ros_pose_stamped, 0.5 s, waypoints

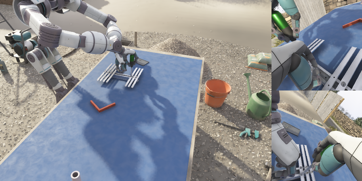R 759 -46 160, 14 11 -98, 57 81 17, 15, tips 22 43 152, 34 74 154, 8 82 154. L 658 -26 44, 0 -21 -98, -87 49 -11, 0, tips 24 -44 133, 27 -73 135, 9 -54 93. Base. Camera 1220 -1434 968, -23 77 -59, 95 30 2
right_pose: {position: {x: 0.7587, y: -0.0460, z: 0.1597}, orientation: {x: 0.303, y: 0.949, z: 0.074, w: 0.052}}
right_gripper: {position: 0.0147}
right_thumb: {thumb_x: 0.0222, thumb_y: 0.0427, thumb_z: 0.1524}
right_index: {index_x: 0.0337, index_y: 0.0740, index_z: 0.1542}
right_middle: {middle_x: 0.0080, middle_y: 0.0816, middle_z: 0.1542}
left_pose: {position: {x: 0.6580, y: -0.0257, z: 0.0443}, orientation: {x: 0.497, y: -0.862, z: 0.091, w: 0.051}}
left_gripper: {position: 0.0000}
left_thumb: {thumb_x: 0.0238, thumb_y: -0.0442, thumb_z: 0.1329}
left_index: {index_x: 0.0268, index_y: -0.0726, index_z: 0.1354}
left_middle: {middle_x: 0.0089, middle_y: -0.0543, middle_z: 0.0928}
base: {forward: 0.0000, left: 0.0000, turn_left: 0.000}

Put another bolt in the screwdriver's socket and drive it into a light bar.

right_pose: {position: {x: 0.7581, y: -0.0455, z: 0.1580}, orientation: {x: 0.303, y: 0.949, z: 0.074, w: 0.052}}
right_gripper: {position: 0.0001}
right_thumb: {thumb_x: 0.0233, thumb_y: 0.0627, thumb_z: 0.1454}
right_index: {index_x: 0.0321, index_y: 0.0669, index_z: 0.1520}
right_middle: {middle_x: 0.0082, middle_y: 0.0675, middle_z: 0.1490}
left_pose: {position: {x: 0.6578, y: -0.0257, z: 0.0445}, orientation: {x: 0.497, y: -0.862, z: 0.091, w: 0.051}}
left_gripper: {position: 0.0006}
left_thumb: {thumb_x: 0.0238, thumb_y: -0.0442, thumb_z: 0.1328}
left_index: {index_x: 0.0266, index_y: -0.0727, index_z: 0.1353}
left_middle: {middle_x: 0.0089, middle_y: -0.0545, middle_z: 0.0921}
